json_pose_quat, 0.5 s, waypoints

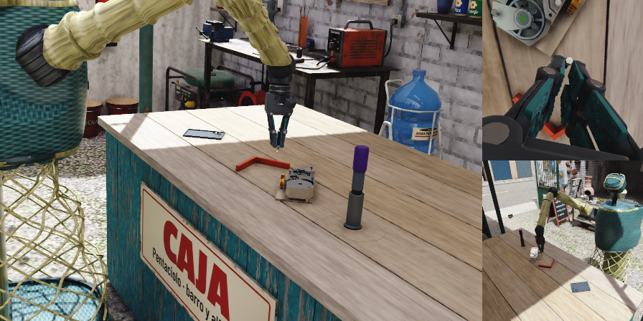R 737 -282 123, -2 -10 -100, -98 19 0, 8. Base. Camera -15 -1999 643, 33 89 -30, 94 -33 6
{"arm": {"position": [0.737, -0.282, 0.123], "rotation": [0.037, 0.634, -0.772, 0.032], "gripper": 0.008}, "base": [0.000, 0.000, 0.000]}

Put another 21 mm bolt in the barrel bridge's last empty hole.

{"arm": {"position": [0.748, -0.345, 0.123], "rotation": [0.121, 0.391, -0.911, 0.054], "gripper": 0.000}}
